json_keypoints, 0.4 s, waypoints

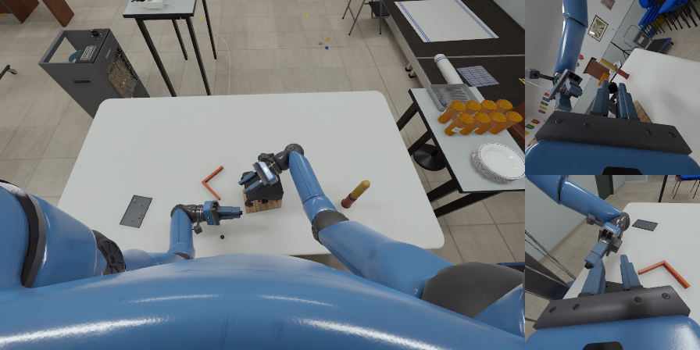R 425 105 231, -49 78 -39, 83 55 5, 30. L 340 127 171, 10 -99 5, -37 -8 -93, 17. Base. Camera 94 6 977, 46 4 -89, 9 -100 0
{"right": {"points": [484.6, 11.1, 277.4, 404.8, 90.8, 229.4, 446.0, 118.2, 232.1]}, "left": {"points": [327.7, 246.6, 165.0, 333.5, 125.9, 153.6, 347.0, 128.9, 187.6]}, "base": [0.0, 0.0, 0.000]}

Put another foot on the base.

{"right": {"points": [484.5, 11.0, 277.4, 404.7, 90.7, 229.5, 445.9, 118.1, 232.2]}, "left": {"points": [331.9, 248.2, 160.0, 373.0, 138.9, 189.4, 383.7, 148.5, 203.3]}, "base": [-0.1, 0.1, 0.000]}
